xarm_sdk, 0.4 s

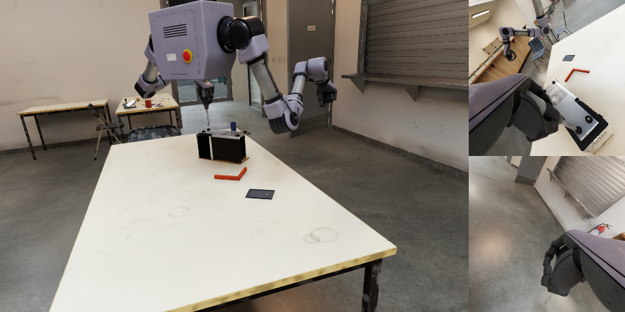R 482 -329 312, 0 0 -100, 100 0 0, 0, tips 15 41 108, 21 50 109, 5 44 69, -12 41 61, -27 38 56. L 389 337 329, 2 -4 -100, 11 99 -3, 25, tips 15 -21 124, 22 -61 125, 5 -60 125, -12 -43 56, -28 -40 51. Base. Camera -874 -878 591, 73 60 -33, 61 -79 -7
right.set_servo_cartesian([481.7, -328.6, 311.9, 179.8, -0.1, 89.8])
right.set_gripper_position(0)
right.move_thumb(15.3, 41.3, 107.7)
right.move_index(21.2, 50.3, 108.6)
right.move_middle(5.0, 43.9, 69.3)
right.move_ring(-11.5, 41.1, 60.8)
right.move_little(-27.3, 38.4, 55.6)
left.set_servo_cartesian([389.1, 337.5, 329.4, -178.0, 1.4, 173.6])
left.set_gripper_position(218)
left.move_thumb(15.0, -20.8, 124.1)
left.move_index(21.7, -61.2, 124.9)
left.move_middle(5.0, -59.7, 124.7)
left.move_ring(-11.8, -42.6, 55.6)
left.move_little(-27.7, -40.1, 50.5)
base.move(0.0, 0.0, 0.0)

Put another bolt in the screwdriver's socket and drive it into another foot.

right.set_servo_cartesian([481.8, -328.4, 311.9, 179.7, -0.1, 89.8])
right.move_thumb(15.9, 41.4, 107.8)
right.move_index(21.3, 49.3, 107.7)
right.move_middle(5.0, 43.9, 69.4)
right.move_ring(-11.6, 40.9, 60.0)
right.move_little(-27.3, 38.4, 55.7)
left.set_servo_cartesian([389.2, 337.5, 322.2, -178.1, 1.4, 173.6])
left.set_gripper_position(87)
left.move_thumb(19.5, -61.7, 107.2)
left.move_index(19.7, -41.3, 116.1)
left.move_middle(5.0, -40.6, 113.7)
left.move_ring(-11.6, -42.1, 55.6)
left.move_little(-27.4, -39.6, 51.0)
